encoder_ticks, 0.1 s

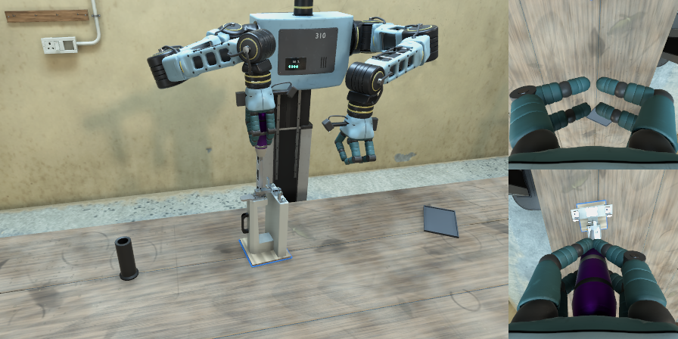R joints 76 54 -63 103 86 -105 47, 477 -241 338, 1 5 -100, 100 -1 1, 0, tips 20 -7 130, 19 5 131, -19 7 128, -19 -8 129. L joints 96 7 -101 68 100 -81 61, 522 -13 265, 0 -2 -100, -100 -1 0, 6, tips 19 11 109, 19 -11 109, -19 -11 108, -19 11 109. Torso joints 774. Base. Camera 1326 -447 709, -87 19 -46, 22 98 0
2911,2658,1336,3220,3028,854,2585,0,20,-7,130,19,5,131,-19,7,128,-19,-8,129,3136,2127,894,2826,3182,1129,2737,6,19,11,109,19,-11,109,-19,-11,108,-19,11,109,774,0,0,2048

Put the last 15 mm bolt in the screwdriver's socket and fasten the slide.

2907,2661,1334,3222,3027,858,2584,0,19,1,126,19,-10,123,-19,-2,124,-19,3,124,3136,2126,894,2824,3183,1129,2736,6,19,11,109,19,-11,109,-19,-11,108,-19,11,109,774,0,0,2048
